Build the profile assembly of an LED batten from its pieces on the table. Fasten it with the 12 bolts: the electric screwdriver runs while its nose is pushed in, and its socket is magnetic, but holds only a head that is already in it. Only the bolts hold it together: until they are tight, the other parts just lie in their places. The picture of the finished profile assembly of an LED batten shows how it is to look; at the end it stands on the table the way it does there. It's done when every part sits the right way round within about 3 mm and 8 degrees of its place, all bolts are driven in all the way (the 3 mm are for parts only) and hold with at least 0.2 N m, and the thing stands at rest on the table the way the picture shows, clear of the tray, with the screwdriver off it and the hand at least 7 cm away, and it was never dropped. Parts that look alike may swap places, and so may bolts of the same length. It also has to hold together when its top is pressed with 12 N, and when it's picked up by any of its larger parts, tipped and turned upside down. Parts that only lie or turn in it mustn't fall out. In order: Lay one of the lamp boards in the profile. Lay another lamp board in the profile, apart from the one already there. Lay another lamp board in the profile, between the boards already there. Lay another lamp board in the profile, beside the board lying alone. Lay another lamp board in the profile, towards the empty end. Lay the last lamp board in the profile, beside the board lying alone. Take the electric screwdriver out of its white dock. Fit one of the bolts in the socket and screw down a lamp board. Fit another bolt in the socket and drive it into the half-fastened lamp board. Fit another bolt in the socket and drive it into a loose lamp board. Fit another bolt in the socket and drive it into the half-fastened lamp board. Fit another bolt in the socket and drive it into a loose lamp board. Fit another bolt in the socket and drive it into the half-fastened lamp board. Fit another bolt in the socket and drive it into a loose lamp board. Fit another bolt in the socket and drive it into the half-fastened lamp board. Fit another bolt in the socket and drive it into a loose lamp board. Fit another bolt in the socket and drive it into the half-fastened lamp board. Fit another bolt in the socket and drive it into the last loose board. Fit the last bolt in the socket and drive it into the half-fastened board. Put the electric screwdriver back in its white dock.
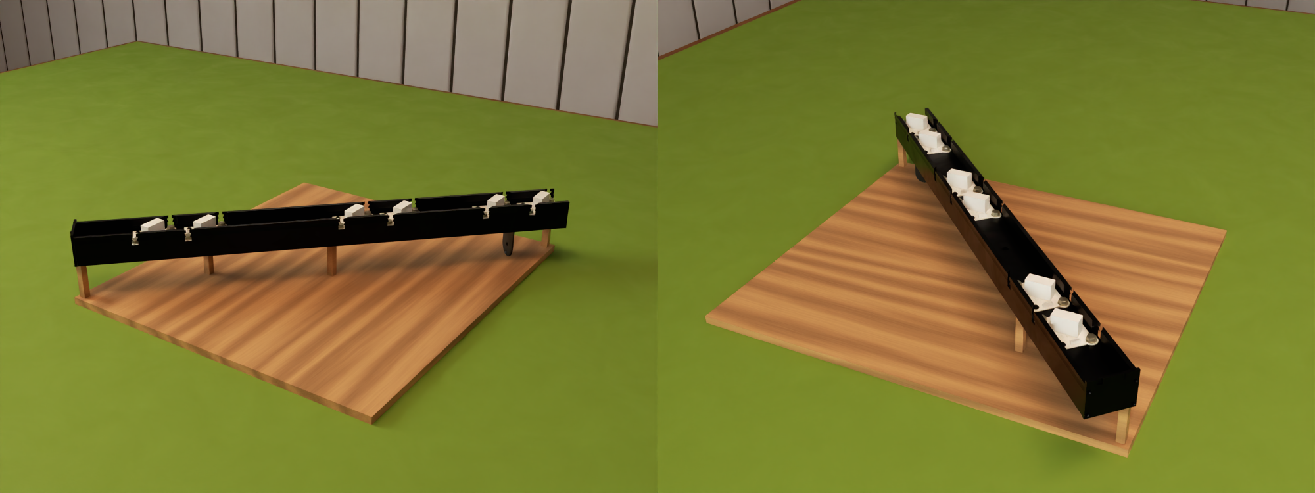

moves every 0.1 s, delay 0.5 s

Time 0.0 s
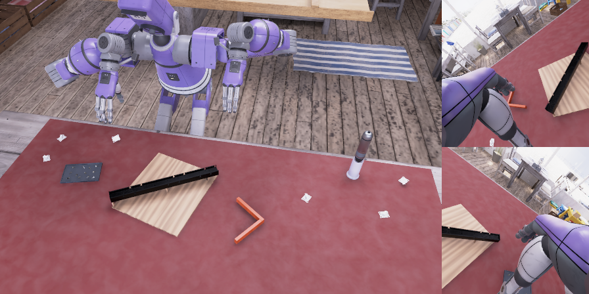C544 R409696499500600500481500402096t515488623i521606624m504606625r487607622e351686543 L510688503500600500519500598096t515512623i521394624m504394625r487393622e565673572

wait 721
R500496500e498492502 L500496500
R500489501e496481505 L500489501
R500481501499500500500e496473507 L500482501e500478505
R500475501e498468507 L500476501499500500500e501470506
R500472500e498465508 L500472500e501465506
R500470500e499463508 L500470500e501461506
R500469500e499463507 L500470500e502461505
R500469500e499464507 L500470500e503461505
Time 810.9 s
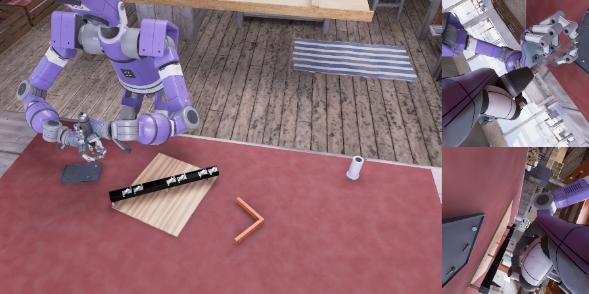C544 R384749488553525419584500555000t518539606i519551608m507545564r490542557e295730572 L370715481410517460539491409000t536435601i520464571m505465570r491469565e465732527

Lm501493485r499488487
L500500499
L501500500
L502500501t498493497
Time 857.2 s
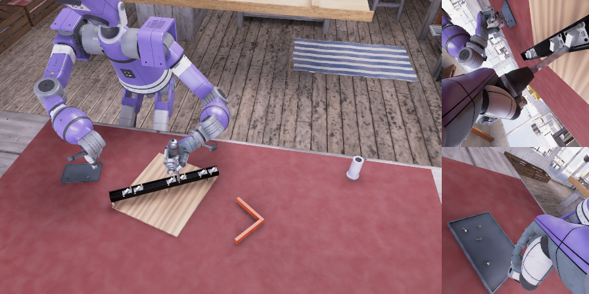C544 R376758490500600498451502587000t518539606i520552608m506544566r490541558e344696523 L460726451481520404597488478000t536434601i520464571m506465570r491469565e495732559

Lm500493486
hold
Lr499488487
hold
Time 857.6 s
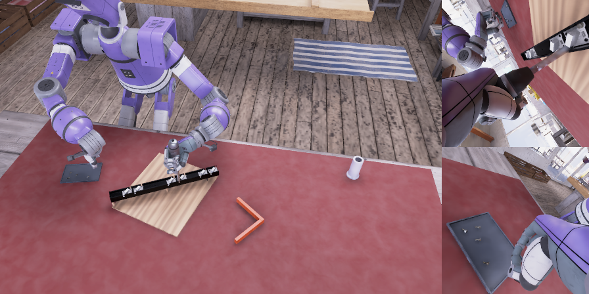C544 R376758490500600498451502587000t518539606i520552608m506545564r490542557e344696523 L460726451481520404597488478000t537435601i520464571m506465570r491469565e495732559

R500499499501503499500 L500501501
R500498499502506496500 L499497502
R499495499504511491500 L495496504497500496500
R498492498506517487500e485495500 L490497507493500491500i502492485
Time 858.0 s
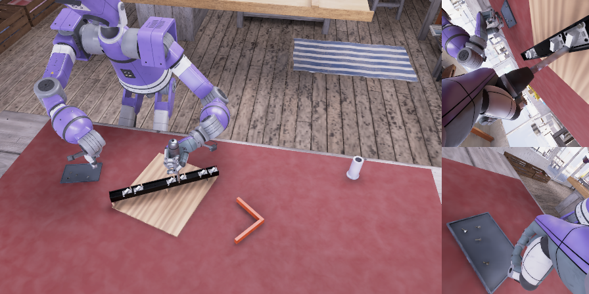C544 R376758490500600498451502587000t518539606i520552608m506545564r490542557e344696523 L460726451481520404597488478000t536435602i519464571m505465570r491469565e495732559

R498491499506521484500 L487497510491500489500
R498491500504522483500 L487498510492500489500t498494496
R498491501503523482500 L487499510492501488500
R498491501502523482500e458508513 L486500510491501488500
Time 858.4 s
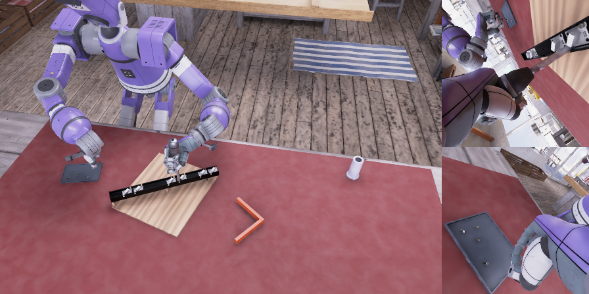C544 R376758490503600500455502589000t518539606i520552608m506545564r490542557e343696523 L460725451481520404597487478000t536435602i519464571m505465570r491469565e495732560

R498491501500523481500 L486501510491500488500
R498492502498522481500 L488502510492500489500
R498493502497522482500t501504498 L491501507495500492500
R499494502495523482500 L495498503m501493485
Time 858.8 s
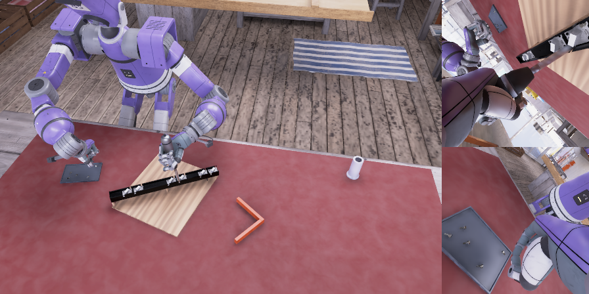C544 R377754490526597503483501598000t518539606i520552608m506545564r490542557e334696524 L455724454483511402594471481000t536435602i519464571m505465570r491469565e496733564

R501495502493522482500 L500491500502500502500
R502497502492522483500 L504484498505500507500r500488487
R504499502491522484500 L504478498506500507500i503492486
R507502501489523485500 L502474499505502504500
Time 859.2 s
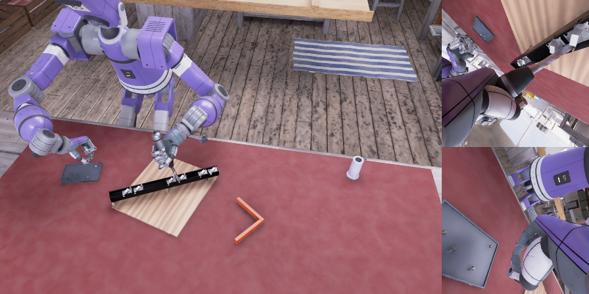C544 R377749490550586489518501598000t518539606i520552608m506545564r490542557e315701531 L449725459483500401587452485000t536435602i520464571m505465570r491469565e496734568

R508504501488523486500 L491471501504504504500
R509506501487522487500 L477470502505506506500
R510507501485522488500 L463478503506507506500t498494497i502492486
R511507501485521490500 L454490505506507506500r499488488e490500478
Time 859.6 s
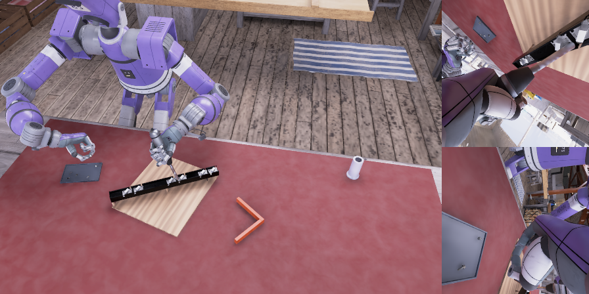C544 R378746489562569462551501586000t518539606i520552608m506545564r490542557e299710546 L448721459484501401588454485000t536435602i520464571m506465570r491469565e497733567

R508505501488516493500 L451498507505506505500
R506503501492511495500 L449500507505506505500
R504502501495506497500 L449501507505506505500r498488487
L449501508506506505500e475511478
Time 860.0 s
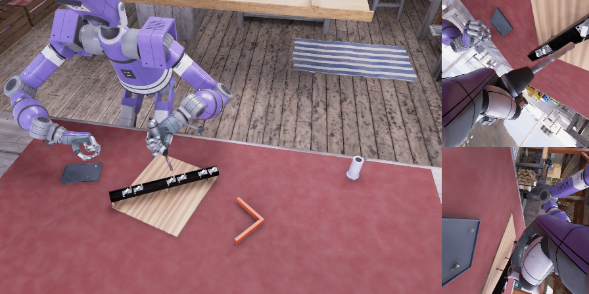C544 R381747488556547432577501563000t518539606i520552608m506545564r490542557e292720562 L444709459478506403590462477000t536435602i520464571m506465570r492469565e500728560

L449501507506506504500
L448501505506507504500t498493496
L452504504507507505500i501492486
L458508503508506507500
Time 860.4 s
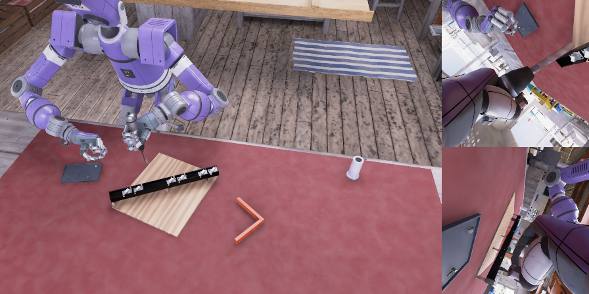C544 R383748488540528413591500542000t518539606i520552608m506545564r490542557e292726571 L422707462468511406590472467000t537435602i520464571m506465570r491469565e494729550

L473516501509504509500m500493485e477515501
L488523498511502512500t497493496
L500527496511501513500
L505528496511501512500
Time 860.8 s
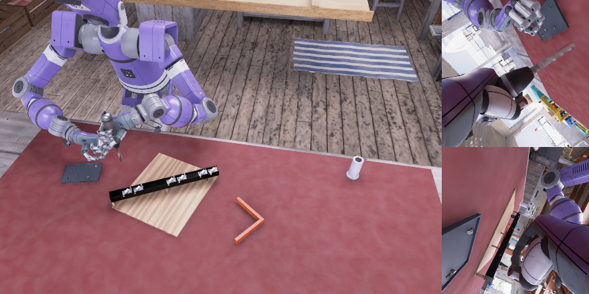C544 R384748488539526411592500540000t518539606i520552608m506545564r490542557e292727572 L400708465459516410588481457000t537435602i520464570m506465570r491469565e482733540

L506523496509500510500
L504517497507500507500r499488488
L502510498504500504500
hold
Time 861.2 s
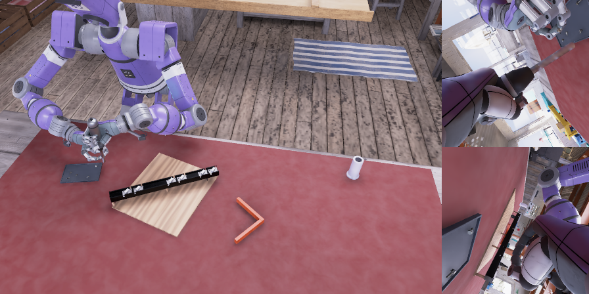C544 R384748488539526411592500540000t518539606i520552608m506545564r490542557e292727572 L387715465451521415587499450000t537435602i520464570m505465570r491469565e472739540

hold
hold
hold
Li502492486
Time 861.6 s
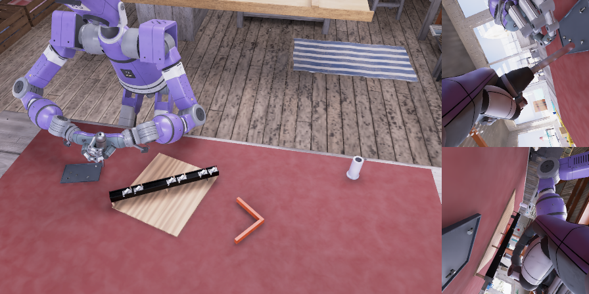C544 R384748488539526411592500540000t518539606i520552608m506545564r490542557e292727572 L388725464447524419585520451000t536435602i520464570m505465570r491469565e471744546

hold
L501499500
hold
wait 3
Lt497493495m500493486
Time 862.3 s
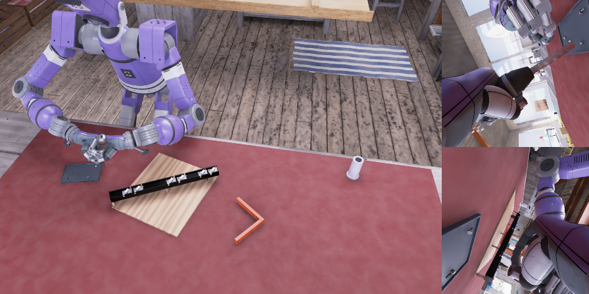C544 R384748488539526411592500540000t518539606i520552608m506545564r490542557e292727572 L389726463447524419584521451000t536435602i520464570m505465570r491469565e470744547

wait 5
Lt498494497
hold
hold
Lm501493486
hold
hold
hold
hold
Lt497494496
hold
hold
hold
L499497501500500498500
L497494503498501497500
L493489506496502494500
L490484508494502492500
Rt500504497 L489480509493503491500
L488479510492503490500
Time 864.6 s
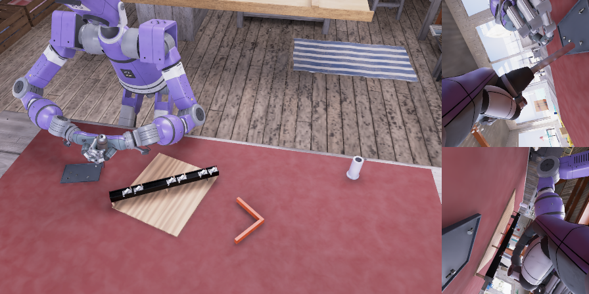C544 R384748488539526411592500540000t518539606i520552608m506545564r490542557e292727572 L389726463447524419585521451000t536434601i520464570m506465570r491469565e470744547

Ri500497499 L487480512492504490500t498495497m500493485
L487482513494505491500
L487489512499505495500
L486498511505506500500
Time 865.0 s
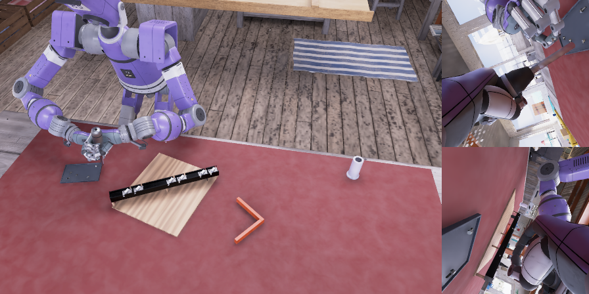C544 R384748488539526411592500540000t518539606i520552608m506545564r490542557e292727572 L385721466447522418585509447000t536434601i520464570m506465570r491469565e471742544

L489503509507506502500
L493503505505504502500
L496502503504502501500
hold
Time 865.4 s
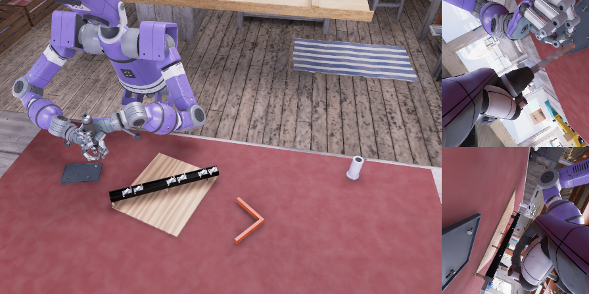C544 R384748488539526411592500540000t518539606i519552608m506545564r490542557e292727572 L379712471444520419581492442000t536435602i520464570m505465570r491469565e471737537

L500499501501501500500
hold
hold
hold
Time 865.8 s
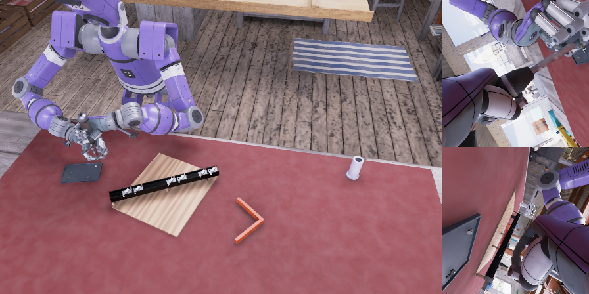C544 R384748488539526411592500540000t518539606i519552608m506545564r490542557e292727572 L375714475438524425577498436000t536435602i520464570m505465570r491469565e469737535

hold
hold
hold
hold
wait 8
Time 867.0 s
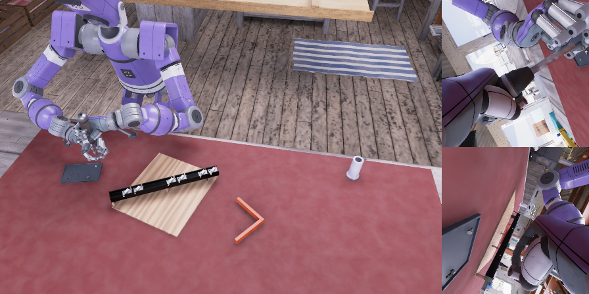C544 R384748488539526411592500540000t518539606i519552608m506545564r490542557e292727572 L375714475438525426576499436000t536435602i520464570m505465570r491469565e469738535

Rt501504498
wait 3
Lt498494497
hold
hold
L501500500499500499500
Ri501497498 L501499501496502499500
L502499503494503499500
L502499503494503499500
L501500502495503500500
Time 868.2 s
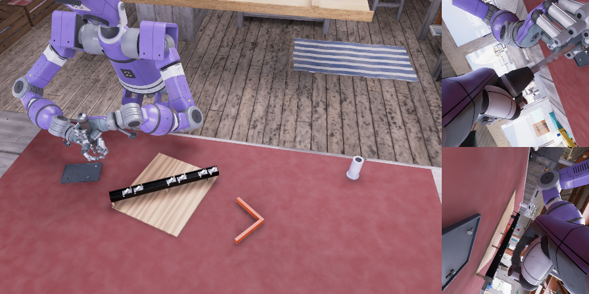C544 R384748488539526411592500540000t518539606i519551608m506545564r490542557e292727572 L375714475438525426576499436000t536435602i520464570m505465570r491469565e469738535

L499501501m501493486
L498502500
R500499501 L498502501
L499502501
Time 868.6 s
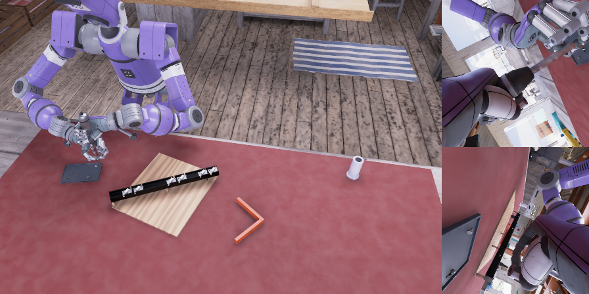C544 R384748488539526411592500540000t518539606i520552608m506545564r490542557e292727572 L375714476436521426575495434000t536435602i520464570m505465570r491469565e470738536

R500500500 L499501500
L499501499
L499500499500500499500
L498500500
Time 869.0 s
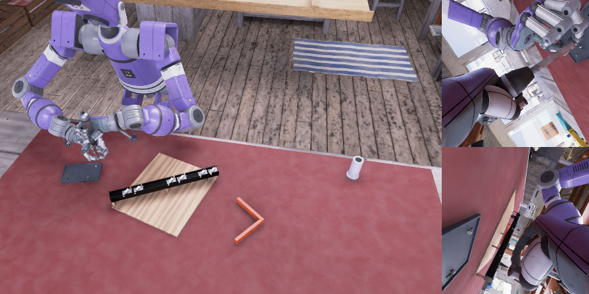C544 R384748488539526411592500540000t518539606i520552608m506545564r490542557e292727572 L375714476434517427573492432000t536435602i520464570m506465570r491469565e470738536

L498501501
L499501500
L500501499
L501500499
